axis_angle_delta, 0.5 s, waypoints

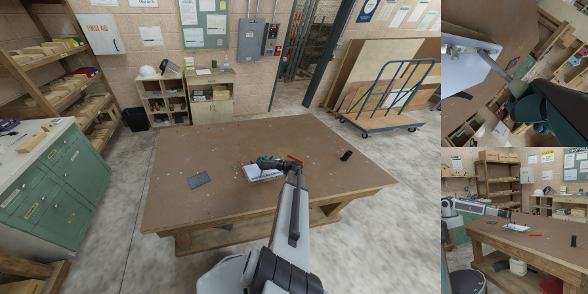R 646 -206 171, 96 24 -11, -26 94 -20, 0, tips 36 65 102, 19 32 74, 5 28 74, -8 26 68, -20 27 68. Base. Camera 36 155 872, 73 -13 -67, -18 -98 0

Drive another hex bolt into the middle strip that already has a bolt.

position: -0.1 -0.1 2.8; rotation: 0.53 -0.82 -0.21 0.5; thumb: -0.2 0.3 -0.2; index: 0.0 -0.2 -0.6; middle: 0.0 0.0 0.0; ring: 0.0 0.0 -0.7; little: 0.3 0.1 -1.7
base: 0.0 0.0 0.0
